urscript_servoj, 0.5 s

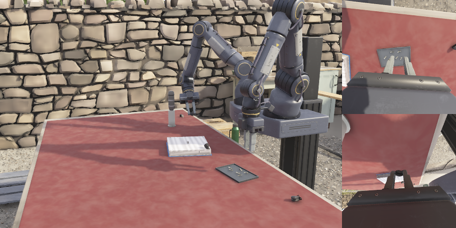R joints 29 36 -25 112 39 57 23, 325 -320 101, 9 66 -75, -98 21 6, 21. L joints 10 24 -17 125 -27 26 -1, 331 331 113, 0 0 -100, 0 100 0, 26. Torso joints 545. Base. Camera 956 1373 531, -28 -93 -24, -96 29 -2
servoj([0.5035, 0.6218, -0.4343, 1.9511, 0.6826, 0.9882, 0.4074]) # right
rq_move(205) # right
servoj([0.1783, 0.4171, -0.2901, 2.1875, -0.4703, 0.4452, -0.0147]) # left
rq_move(194) # left
set_torso([0.545])
set_base([0.000, 0.000, 0.0000])

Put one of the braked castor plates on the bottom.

servoj([-0.1385, 0.4687, -0.6009, 1.9918, 0.4022, 0.7898, 1.1950]) # right
rq_move(254) # right
servoj([0.1794, 0.4166, -0.2889, 2.1871, -0.4691, 0.4463, -0.0160]) # left
set_base([0.000, 0.000, -0.0003])
